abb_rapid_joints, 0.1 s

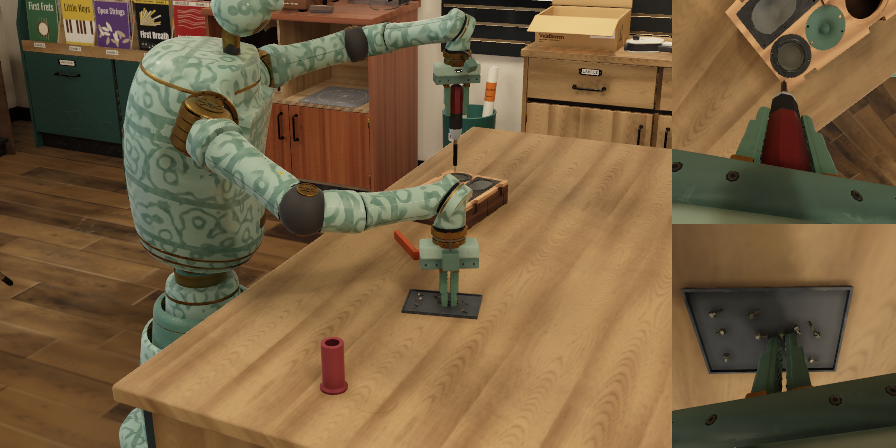R joints 79 43 -73 78 104 -106 152, 589 -308 18, 1 -5 -100, 100 9 1, 6. L joints 109 46 -83 74 136 -128 -6, 598 343 222, 0 1 -100, -98 -18 0, 31. Torso joints 228. Base. Camera 593 -1972 855, -12 92 -38, 99 12 -3
T_ROB_R: MoveAbsJ [79.0,42.8,-73.2,78.3,104.1,-106.2,151.9], vmax, fine, tool0;
T_ROB_R: g_MoveTo 6.3;
T_ROB_L: MoveAbsJ [108.7,46.5,-83.1,74.2,136.0,-127.6,-6.3], vmax, fine, tool0;
T_ROB_L: g_MoveTo 31.4;
Set_torso [227.7];
Set_base [0.0,0.0,0.0];

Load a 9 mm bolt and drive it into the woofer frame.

T_ROB_R: MoveAbsJ [78.8,42.6,-73.2,77.9,103.6,-105.8,151.5], vmax, fine, tool0;
T_ROB_R: g_MoveTo 8.1;
T_ROB_L: MoveAbsJ [108.8,46.5,-83.1,74.3,136.0,-127.6,-6.2], vmax, fine, tool0;
T_ROB_L: g_MoveTo 18.3;
